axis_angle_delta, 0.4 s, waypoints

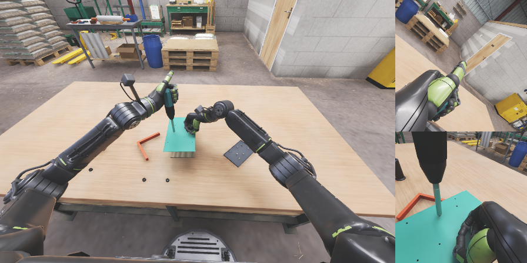R 553 68 876, -28 41 -87, 82 57 0, 0, tips 19 39 105, 20 49 106, 7 44 67, -10 42 59, -21 40 54. L 564 68 1093, 30 -95 -9, -95 -30 3, 0, tips 62 -97 80, 22 -36 69, 5 -35 72, -11 -35 73, -28 -43 78. Base. Head 2 47. Camera 102 3 1366, 68 2 -73, 3 -100 0

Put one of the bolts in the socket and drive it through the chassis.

right position: -0.1 0.0 -0.5; rotation: -0.81 0.54 0.23 0.2; thumb: -0.1 0.2 0.0; index: 0.0 -0.2 0.0; middle: 0.0 0.0 0.0; ring: 0.0 0.0 -0.1; little: 0.0 0.1 -0.1
left position: 0.0 0.1 -1.1; rotation: 0.94 0.33 0.01 0.5; thumb: 0.0 0.0 0.0; index: 0.0 -0.3 -0.5; middle: 0.0 -0.3 -0.6; ring: 0.0 -0.1 -0.4; little: 0.0 0.0 -0.2
base: 0.0 0.0 0.0
